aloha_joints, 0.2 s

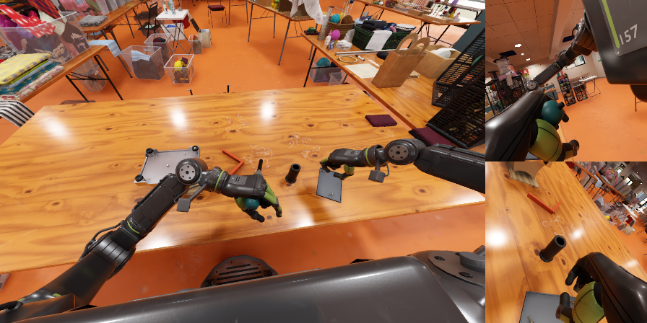R joints 37 92 -59 112 101 -35 -28, 385 -385 105, -1 -1 -100, 79 62 -1, 5, tips 17 33 107, 18 61 108, 6 44 74, -10 40 66, -21 39 59. L joints 30 19 -48 116 100 -65 -31, 230 -97 208, -47 -52 -71, 7 78 -62, 20, tips 15 -23 124, 15 -71 125, 7 -44 74, -10 -37 71, -21 -33 68. Torso joints 409. Base. Head -8 52. Camera 96 -13 611, 61 -8 -79, -14 -99 0
[0.532, 0.336, -0.838, 2.033, 1.753, -1.138, -0.544, 0.21, 0.015, -0.023, 0.124, 0.015, -0.071, 0.125, 0.007, -0.044, 0.074, -0.010, -0.037, 0.071, -0.021, -0.033, 0.068, 0.649, 1.612, -1.033, 1.949, 1.754, -0.608, -0.491, 0.05, 0.017, 0.033, 0.107, 0.018, 0.061, 0.108, 0.006, 0.044, 0.074, -0.010, 0.040, 0.066, -0.021, 0.039, 0.059, 0.409, 0.000, 0.000, 0.000, -0.136, 0.904]

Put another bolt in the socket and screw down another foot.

[0.537, 0.337, -0.839, 2.038, 1.748, -1.138, -0.538, 0.21, 0.015, -0.023, 0.125, 0.015, -0.071, 0.125, 0.007, -0.044, 0.073, -0.010, -0.042, 0.059, -0.021, -0.039, 0.053, 0.591, 1.629, -1.106, 1.869, 1.900, -0.498, -0.681, 0.05, 0.017, 0.033, 0.106, 0.018, 0.061, 0.108, 0.006, 0.044, 0.074, -0.009, 0.040, 0.066, -0.021, 0.039, 0.059, 0.409, 0.000, 0.000, 0.000, -0.136, 0.904]
